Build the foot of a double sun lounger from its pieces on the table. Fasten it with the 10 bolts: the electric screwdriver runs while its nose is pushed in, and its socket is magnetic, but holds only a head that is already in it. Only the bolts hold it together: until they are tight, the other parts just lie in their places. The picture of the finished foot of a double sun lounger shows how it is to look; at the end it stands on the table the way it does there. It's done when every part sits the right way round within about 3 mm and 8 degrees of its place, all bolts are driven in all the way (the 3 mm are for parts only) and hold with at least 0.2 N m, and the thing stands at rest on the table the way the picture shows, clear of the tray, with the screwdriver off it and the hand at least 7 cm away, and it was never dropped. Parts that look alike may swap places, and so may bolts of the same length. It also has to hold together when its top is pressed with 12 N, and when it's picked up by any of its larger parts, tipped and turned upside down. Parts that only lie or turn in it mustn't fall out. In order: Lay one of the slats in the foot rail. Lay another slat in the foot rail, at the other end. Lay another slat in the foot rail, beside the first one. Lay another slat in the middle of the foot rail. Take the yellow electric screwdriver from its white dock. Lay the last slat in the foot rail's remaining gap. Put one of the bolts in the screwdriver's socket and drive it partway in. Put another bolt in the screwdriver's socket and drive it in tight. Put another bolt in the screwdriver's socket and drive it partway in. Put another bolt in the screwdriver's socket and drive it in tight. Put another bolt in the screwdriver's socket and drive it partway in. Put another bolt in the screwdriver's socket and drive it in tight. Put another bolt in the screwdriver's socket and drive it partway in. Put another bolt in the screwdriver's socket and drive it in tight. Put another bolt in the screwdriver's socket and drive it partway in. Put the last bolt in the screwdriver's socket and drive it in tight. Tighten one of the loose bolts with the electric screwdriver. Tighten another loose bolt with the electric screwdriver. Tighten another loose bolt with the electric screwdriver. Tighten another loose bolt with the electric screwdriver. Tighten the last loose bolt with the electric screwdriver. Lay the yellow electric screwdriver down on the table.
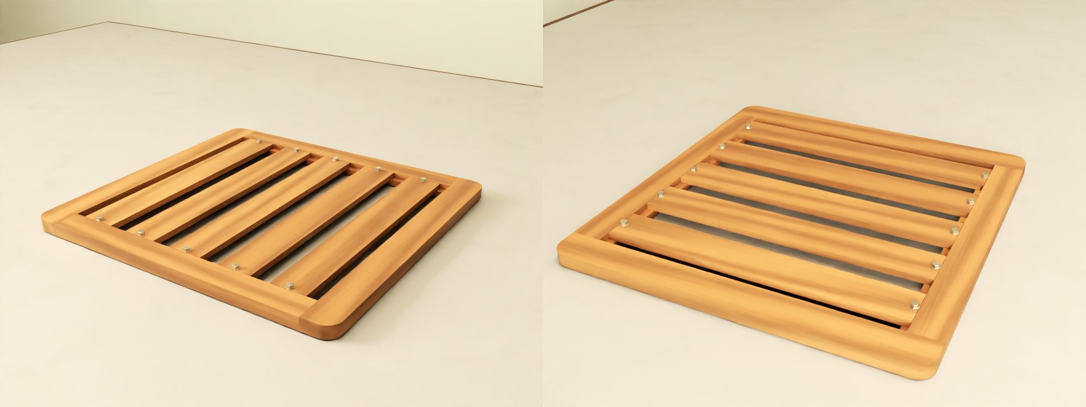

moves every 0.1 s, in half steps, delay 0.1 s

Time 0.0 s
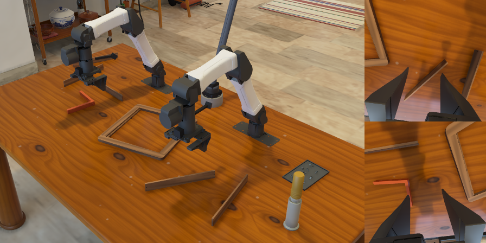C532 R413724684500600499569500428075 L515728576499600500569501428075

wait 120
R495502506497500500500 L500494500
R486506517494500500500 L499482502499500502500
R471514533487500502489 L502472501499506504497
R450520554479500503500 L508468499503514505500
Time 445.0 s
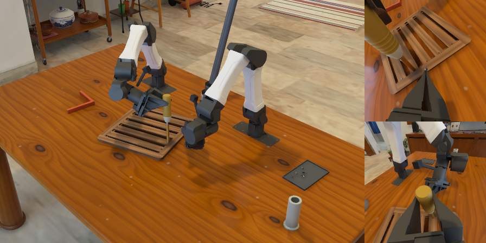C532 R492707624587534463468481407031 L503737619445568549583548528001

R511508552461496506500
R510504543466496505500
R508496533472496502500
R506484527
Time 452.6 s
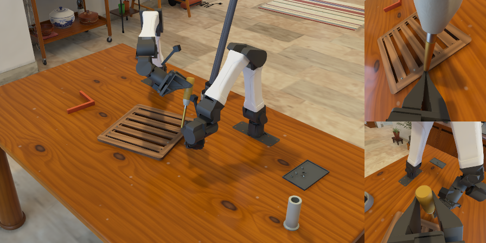C532 R513695632582549471487467407031 L502737620445568549584548528001

R489526549472486499500
R486532559462482498500 L496482510
R483536559457482500500 L495480512
R482534554457482500500 L497480513
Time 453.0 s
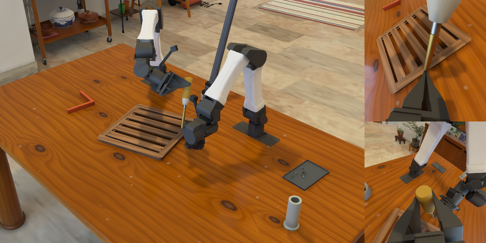C532 R511699642586541470496446416031 L503737619446569548584547527001

R480530544459484501500 L498480514513502506500
R486520525472490502500
hold
R497502500
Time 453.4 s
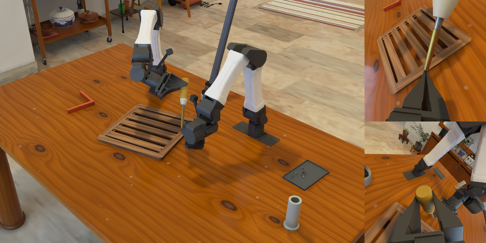C532 R508703649588536470502432426031 L503737620446568549584547527001

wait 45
R498502493495502503500 L498478517514500505500
R495506488492504506500 L500470524520502504500
R492514482491506511500 L502460531529502507500
R488524474488510516500 L503448540535502509500
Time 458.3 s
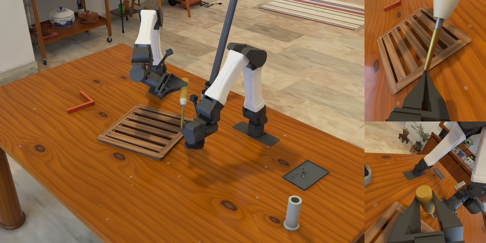C532 R508704649588536469502432427031 L502737620446568549584547528001

R485526471490510518500 L503446542537504509500
R487522473 L503450540535504509500
R490514481492508512500 L503462530527502508500
R495502490493504505500 L501478517516500506500
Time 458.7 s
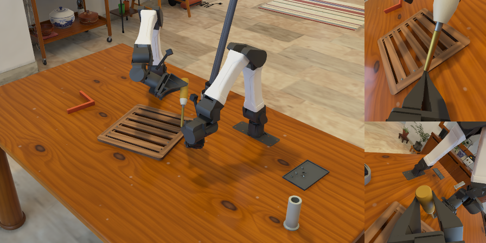C532 R508704648588536469502431427031 L503736620445567551584547528001

R498496496494500500500 L501486508509500502500
R498492499496498499500 L499492504505500504500
R500490500495498496500 L497494503503500503500
R500490500
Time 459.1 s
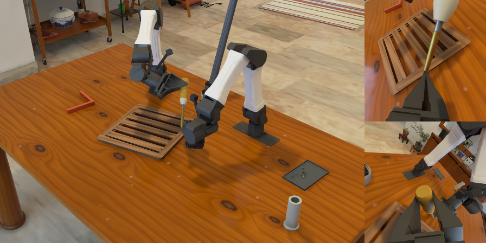C532 R508703649588535469502431428031 L502737620445567550583548528000

R500490500
hold
hold
hold
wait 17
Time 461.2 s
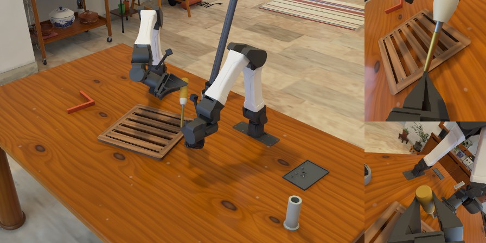C532 R508703649588535469502431428031 L502736620445567550583548528000

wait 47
L502494504503500500514
L503494503503500500513
hold
hold
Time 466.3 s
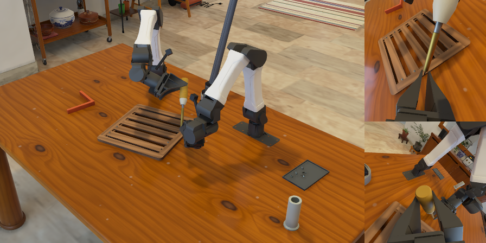C532 R508703649589535469502431428031 L503736620445567550583547529013

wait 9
R502490501 L500494500
R500488506498498496500 L504492493499502502500
R499484510500498494500 L512488484496502502500
R497478516502496494500 L525482469492502501500
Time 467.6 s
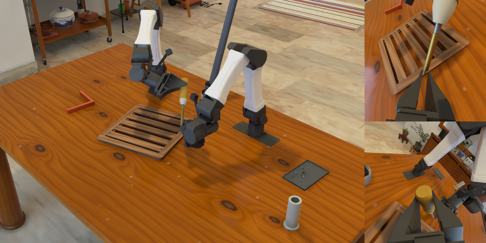C532 R508703649588535469502432427031 L503735619445567550583548528013

R487470515509498492500 L539480455486504501500
R465464507521508494500 L557490441472510505500
R440464498530524497500 L570506429458518509500
R413472496530542499500 L579522418444526509500
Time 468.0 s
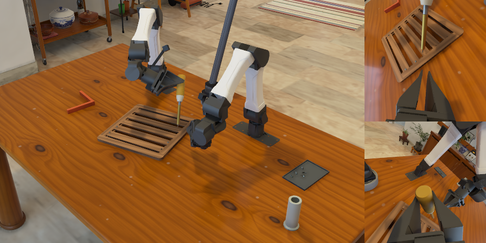C532 R502700651586539469496443418031 L513733608446573542583554515013

R394482497526558501500 L586532413440532508500
R381488505521568500500 L592534413439534506500
R375492513518574500500 L599532414442536500500
R375494521514574499500 L602528419447536494500
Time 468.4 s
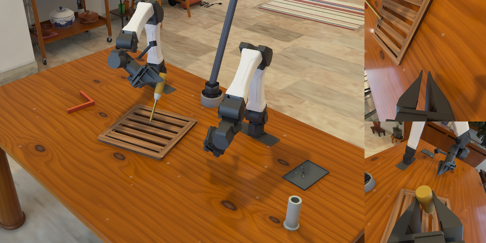C532 R480699651566550444462457418031 L529739592449583523580556476013

R383498525511572496500 L608524425450538491500
R405508523504560495500 L613520434455540487500
R435516517500542494500 L617516442458540484500
R462522510497524497500 L618512449460540481500
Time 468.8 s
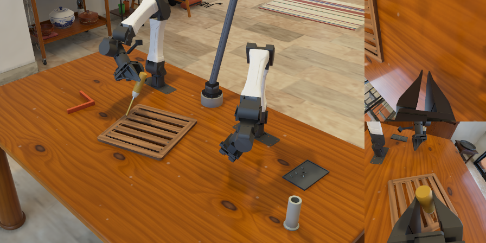C532 R462703656540554426431464436031 L550744579459591508572537442013

R485522502 L619508452466542478500
R496516499 L623506456470544477500
R500506497 L625502460474544475500
R501500496 L628498469477544472500
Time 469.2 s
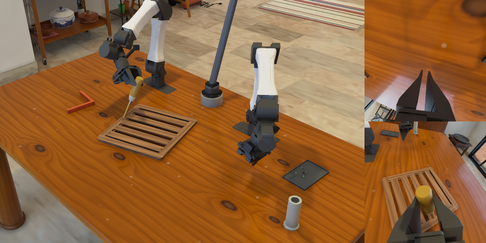C532 R459708657537555425428465440031 L573745570473596497556513418013

L632494477481546470500
R503492497 L632490488487548470500
L632488495492548469500
L625490503498548469500
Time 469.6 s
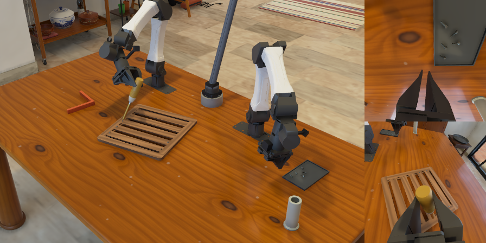C532 R459708657536555425429464440031 L594744566488599492533497406013

L611494507501544472500
L583510509503532479500
L554522508503520487500
L526526504504510493500
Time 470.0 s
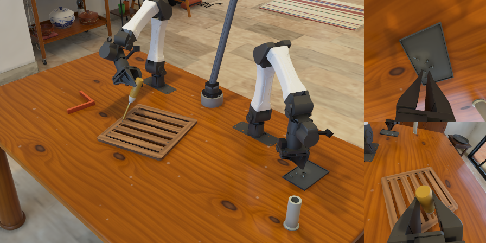C532 R459708657536555425429464440031 L613744567503600493508493401013

L511522502
L504514501
hold
hold
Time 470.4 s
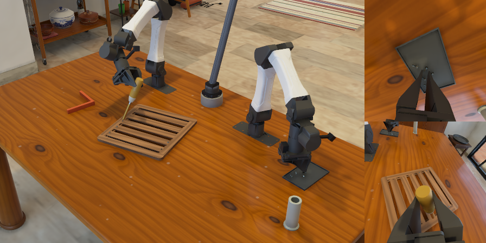C532 R459708657536554424429464440031 L615747567504600494505494400013

hold
hold
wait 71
R507492501497498495500 L500506500
R513494503499496492500 L496512499500502500500
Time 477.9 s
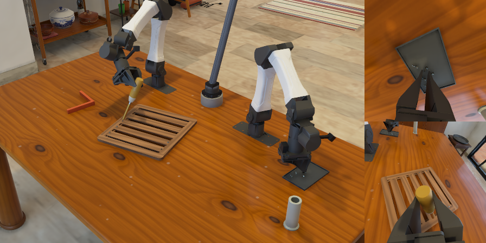C532 R460708657537554424429464440031 L615748567504600495505494400013

R518496507502496491500 L496516499
R519498509504498490500 L498516499
L498514499497500500500
R510496504 L498510499497500500487
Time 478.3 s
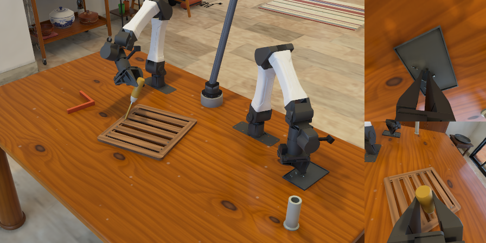C532 R461709658538555426429466439031 L614750567504600494504494400013

R497490500503496484500
R479482497504494474500
R464476495503494466500
R454478495503496463500
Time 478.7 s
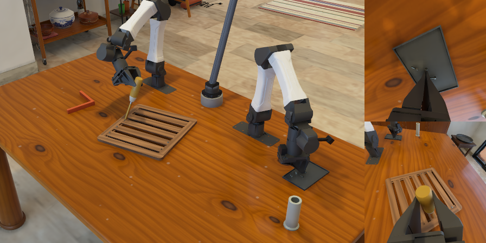C532 R457707657545552428427474437031 L614750568504600494504494400002

R451480492502496464500
R453482490501498466500
R458482503492498469500
R466484518480496474500
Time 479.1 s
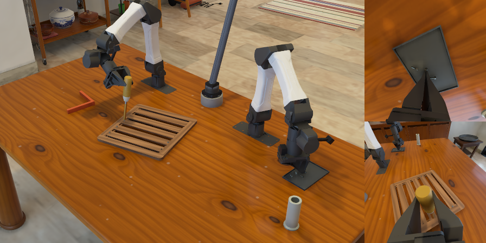C532 R448706656555545429424490436031 L614750568505600494504494400002

R477486523476496482500
R487488512
R493492502490500496500
R498498499497502500500
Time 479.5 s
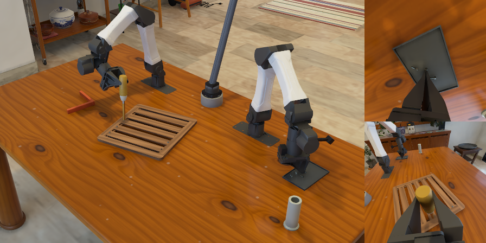C532 R445706659558536427424490435031 L614750568505600494504494400001

R502500501500502500500
R506502505503500500500
R503504500508500497500
R496506489515502492500
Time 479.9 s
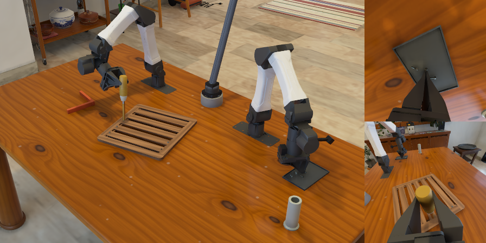C532 R445707660558536427424490435031 L614750568505600494504494400001

R490506478519502490500
R487506473522500490500
R489506480518500492500
R494506489
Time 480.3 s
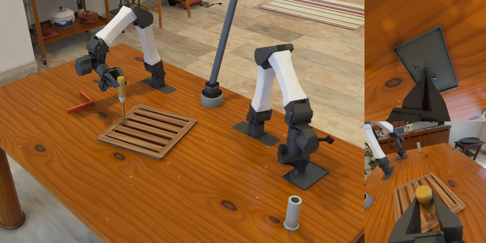C532 R443706655560540430424500435031 L614750568505600494504494400001

hold
R500506500
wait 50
R502510501506500502500 L498500499
R500516503507500504500 L498492499
R497526503512500505500 L493476499500498503500
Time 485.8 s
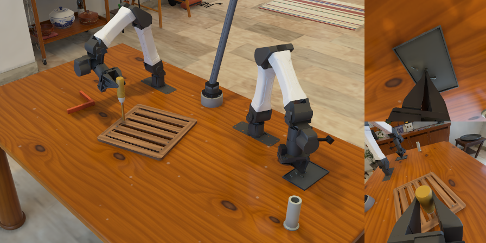C532 R443706655560540430424501435031 L614750568505600494504494400001

R496538505516500509500 L489458498500496503500
R496546505518500510500 L474452493498490506500
R495550506521500513500 L450462488495482512500
R495550506 L421482487494470519500
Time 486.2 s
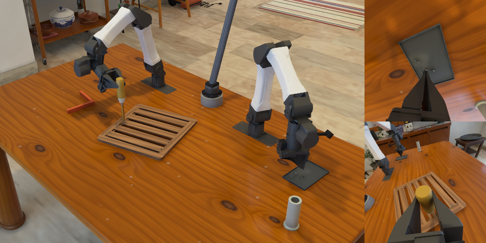C532 R443708655560541431424501435031 L609743566501600493511493401001

R495548506521500513500 L395508493496462526500
L381522497501456530500
L375526500505456531500
R496546507 L376524506509456529500
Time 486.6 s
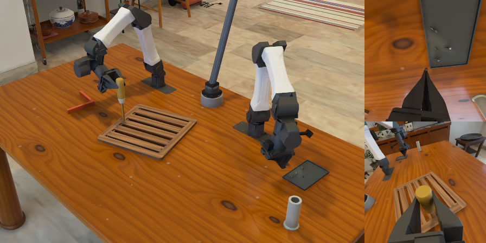C532 R443708654560541431424502435031 L589745566486599491537497407001

R496548507 L376518517513456530500
L377512525518456529500
L373506536520458528500
L374502541525460527500
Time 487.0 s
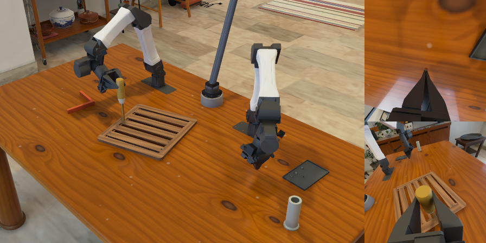C532 R443708655560541431424502435031 L566748570470595495560515422001

R496548507522500514500 L377500547529462525500
L382498551533462523500
R495548506 L382498556537464519500
L384494563541464517500
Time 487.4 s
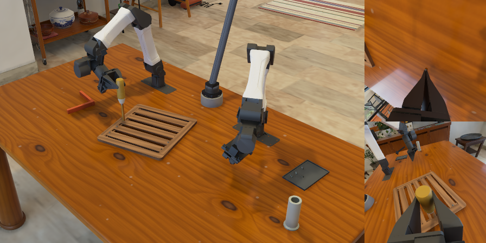C532 R443708654560541431424502435031 L543748580457590505573538444001

R495548509 L389488570543466514500
L395482575546468511500
L396478582552468508500
R496544507521500513500 L404474586554468505500
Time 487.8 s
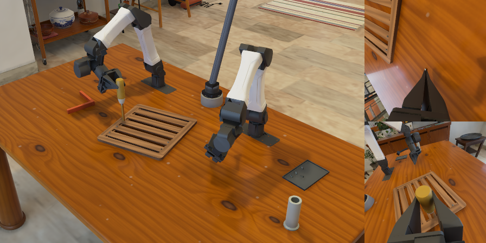C532 R443708654560541431424502435031 L523745593448583520579556475001

R498536506516500512500 L411470590557470499500
R499526504512500508500 L421470590558472495500
R500512503507500504500 L425472592560476492500
R502502501504500501500 L440476581555480489500
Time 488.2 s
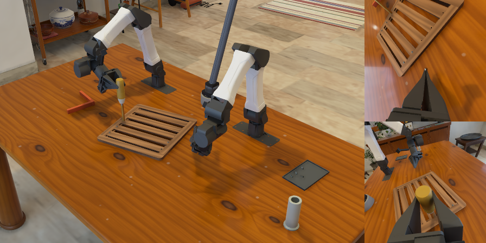C532 R443708654560540431424502435031 L507739610444573539582556512001

R500496500502500501500 L459480562542486489500
R500494500500500500500 L479488540526492491500
L490494521
hold
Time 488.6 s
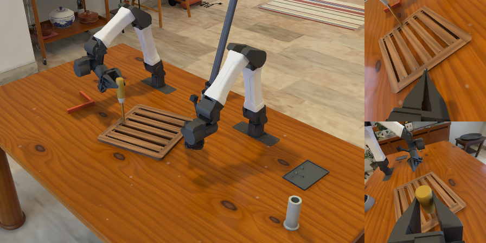C532 R443707654560540431424502435031 L502737619445568549584548527001

hold
hold
hold
hold
hold
hold
hold
hold
L499498502
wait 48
R508498499499500504500
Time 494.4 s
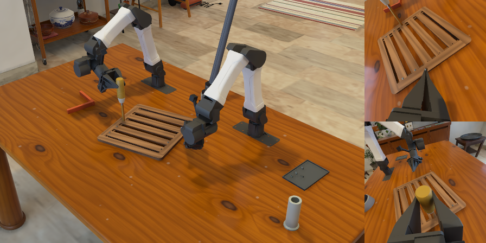C532 R443707654560540431424501435031 L502737619446568549584548527001

R516500500497502513500
R531504504494502522500
R543508506492502530500
R551510505491504537500
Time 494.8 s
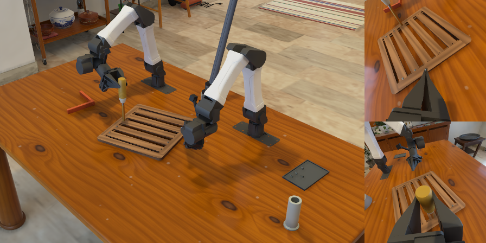C532 R447707655555544429423493436031 L502737619446568549584548527001

R554510505491504540500
R553510506490504539500
R547508507490502536500
R539502504488502529500
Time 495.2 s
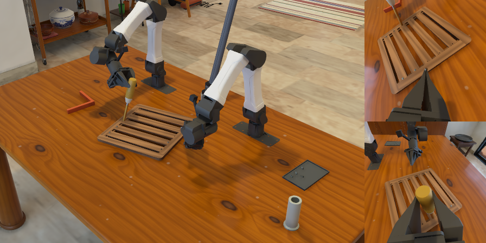C532 R456709656542552426425473439031 L502737619446568549584548527001

R526492501490500521500
R517480499
R514468496493496505500
R519452490494490500500
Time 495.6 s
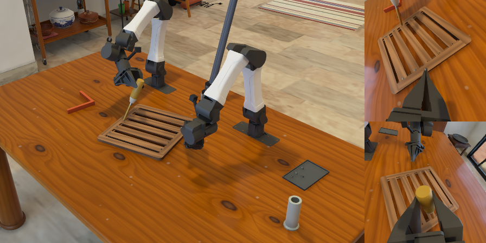C532 R461709657535555424429463440031 L502737619446568549584548527001

R531438482493482499500
R550430467493470496500
R572430454492460493500
R591434447494454492500
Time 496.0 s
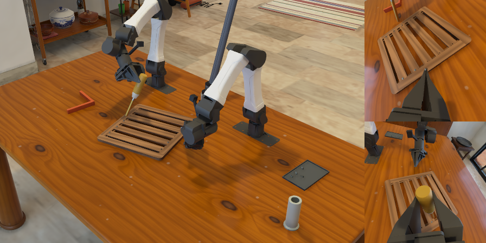C532 R467700653544555429436463432031 L502737619446568549584548527001

R607438447494450492500
R614444451495448490500
R619450455494448489500
R622458463496450489500
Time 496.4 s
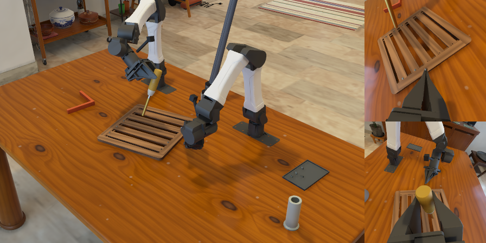C532 R486691643565553445457466416031 L502737619446568549584548527001

R623464472496452489500
R619472479496454489500
R604482482496462489500
R571496480496474489500
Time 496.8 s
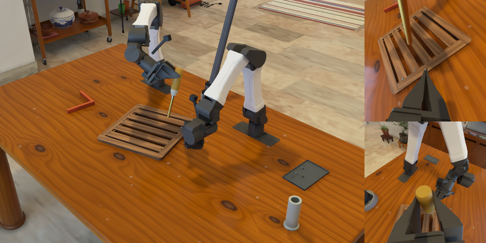C532 R507687637580550466481467408031 L502737619446568549584548527001

R541506477495484490500
R516508482
R505504488
R503496497495496493500
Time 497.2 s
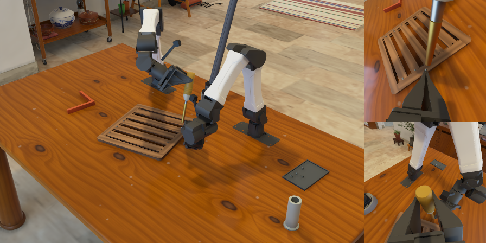C532 R513691633583549472487468406031 L502737619446568549584548527001

hold
hold
R503486500
hold
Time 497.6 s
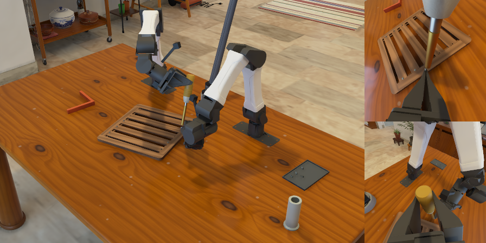C532 R513692633583549472487468406031 L502737619446568549584548527001

hold
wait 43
R503486497495498493500
R501490493497498495500
R501494490
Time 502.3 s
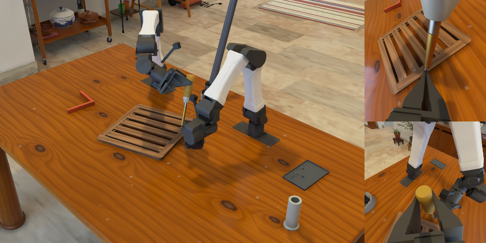C532 R513692632583549472487468406031 L502737619446568549584548527001

R501494490494498495500 L499496502503498503500
R499496492494498498500 L499494504
R498496493494500498500 L498492509506500502500
R497500497496500499500 L499490507506500502500
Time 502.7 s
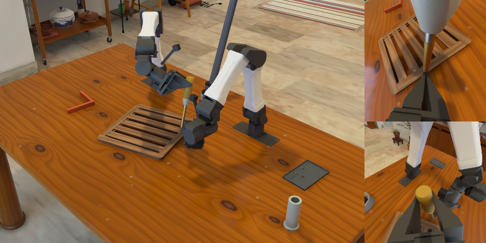C532 R513693631583549472486469406031 L502737619445567550583548528001

R497504500497500500500 L498488509507500504500
R496506502500500503500 L498486509
R495506503502502501500
R492512522490496502500 L496484510509500505500
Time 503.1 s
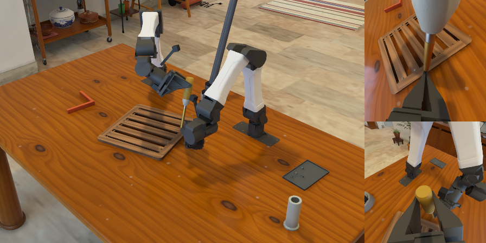C532 R512694631583549472487469406031 L502737619445567549583548528001

R487522542476488500500
R484530555463484500500
R484534555457482500500 L499484510
R484536552455482500500
